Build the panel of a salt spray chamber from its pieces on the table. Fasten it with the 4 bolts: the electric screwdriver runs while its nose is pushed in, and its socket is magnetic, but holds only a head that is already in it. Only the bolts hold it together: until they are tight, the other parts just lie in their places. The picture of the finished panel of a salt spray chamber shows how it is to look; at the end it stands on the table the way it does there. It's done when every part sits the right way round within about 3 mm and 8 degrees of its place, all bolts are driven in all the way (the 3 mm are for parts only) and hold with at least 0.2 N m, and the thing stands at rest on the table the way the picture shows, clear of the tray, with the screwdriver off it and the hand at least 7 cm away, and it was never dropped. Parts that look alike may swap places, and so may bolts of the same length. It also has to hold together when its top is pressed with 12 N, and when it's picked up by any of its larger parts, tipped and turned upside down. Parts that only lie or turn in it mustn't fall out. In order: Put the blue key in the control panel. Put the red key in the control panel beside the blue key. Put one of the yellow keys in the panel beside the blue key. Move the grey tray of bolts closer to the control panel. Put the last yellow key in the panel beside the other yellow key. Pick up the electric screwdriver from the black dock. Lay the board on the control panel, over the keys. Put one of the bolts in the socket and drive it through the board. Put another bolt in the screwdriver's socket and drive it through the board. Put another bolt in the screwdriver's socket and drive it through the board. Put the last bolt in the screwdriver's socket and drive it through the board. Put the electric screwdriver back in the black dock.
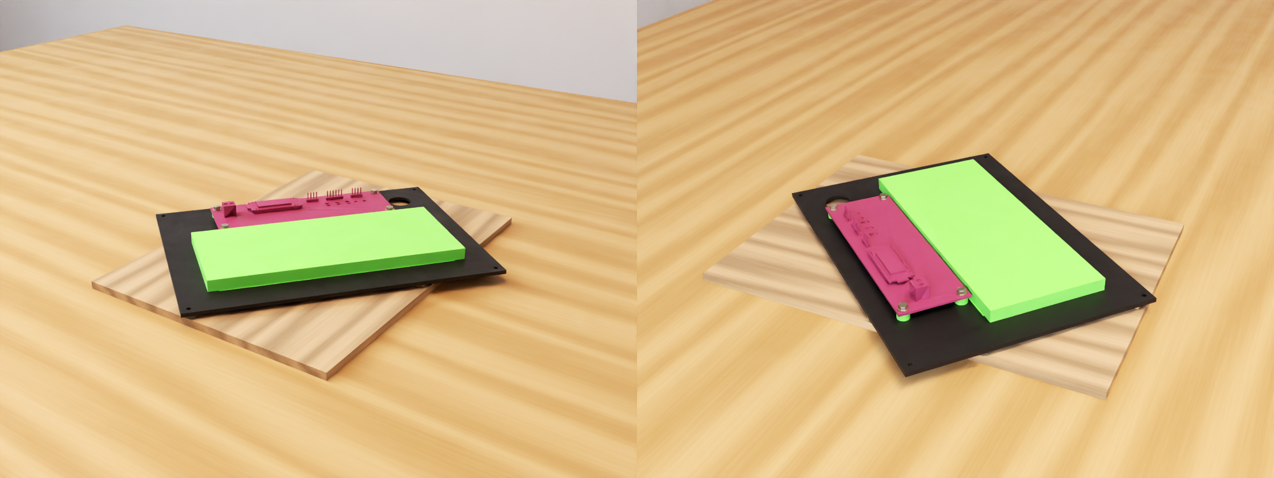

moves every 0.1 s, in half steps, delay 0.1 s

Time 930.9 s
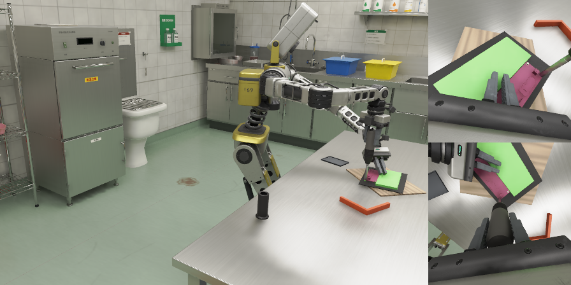C519 R671628637501600500556499417037e605574607 L694666646507560421400500491009e650604742

hold
hold
hold
hold
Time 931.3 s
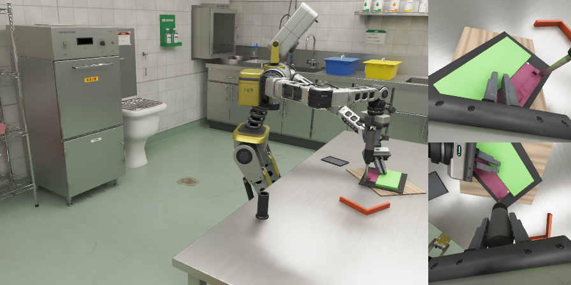C519 R671628637501600500555500417037e605574607 L694666646507560421400500491009e650604742

hold
hold
R501508498e502528501
hold
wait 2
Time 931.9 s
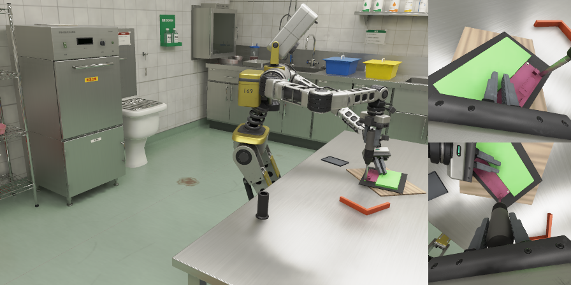C519 R671628637501600500555500417037e605577607 L694666646507560421400500491009e651605743

hold
R501508498
R501510498
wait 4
R500510500
hold
hold
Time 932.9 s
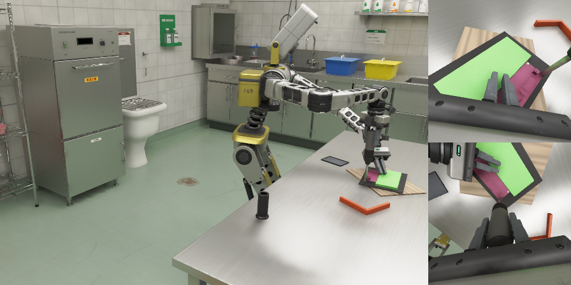C519 R671628637501600500555499417037e605577607 L694666646507560421400500491009e651605743

hold
hold
hold
hold
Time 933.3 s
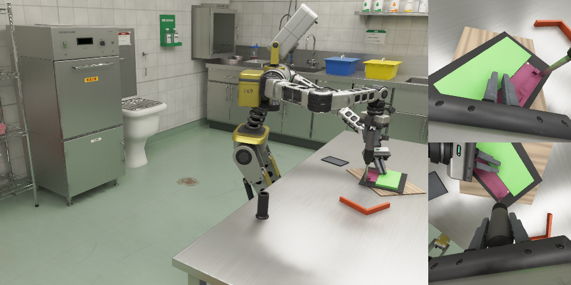C519 R671628637501600500555499417037e605577607 L694666646507560421400500491009e651605743

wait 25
R501508498
R501504498
R501500498
R501496498
R501494498
R501490498
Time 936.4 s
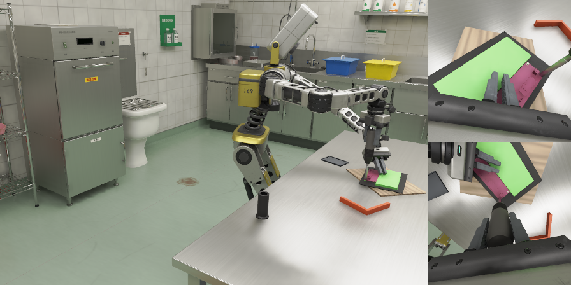C519 R671627637501600500555500417037e605577607 L694666646507560421400500491009e651605743

R500486500
R502478501
R502476501
R503480499 L498504503
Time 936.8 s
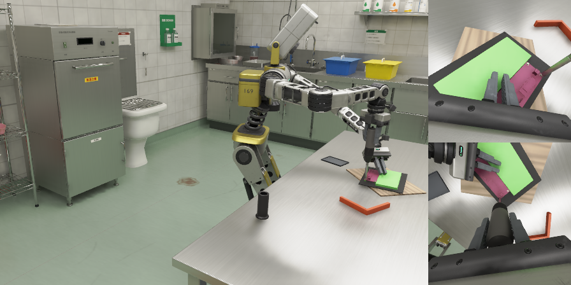C519 R671624637501600500555500417037e605575607 L694666646507560421400500491009e651605743

R498482496 L498492503
R485476483500504500500 L502470501
R468468469500510500500 L502444497
R456468455500514500500 L507418493
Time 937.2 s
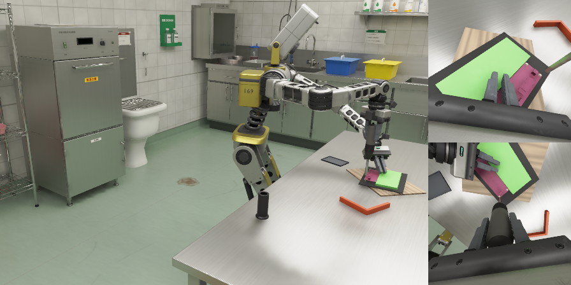C519 R670621635501600500554500416037e604574606 L695664646507561421400499491009e654602745

R451474452500514500500 L514400490
R461480461500510500500 L517394490
R475486476500506500500 L515396488
R490492490 L513402487
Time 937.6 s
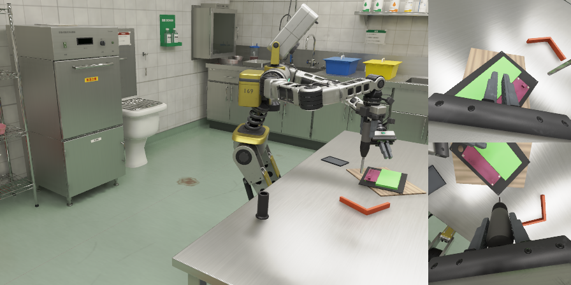C519 R660615626501600500546500411037e593573601 L697644644507562421400500491009e660588748

R497494498500502500500 L512410489
L509432494
L507456497
L503480499
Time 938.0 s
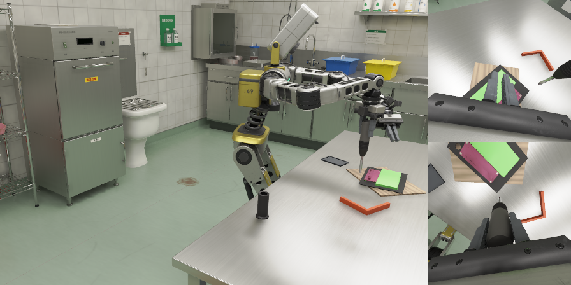C519 R659614624501600500544500410037e592573601 L700625642507562421400499491009e661577747

hold
L502500501
hold
hold
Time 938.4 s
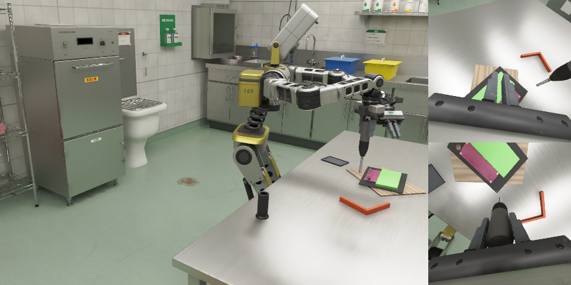C519 R659615624501600500545500410037e592573601 L700622642506562421400499491009e661576747

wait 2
R498498499 L498500499 B500500497
R492498494500502500500 L492500490500502500500 B500500487
R478498483500506500500 L482500473500506500500 B500500473
R464498471500510500500 L469500457500508500500 B500500459
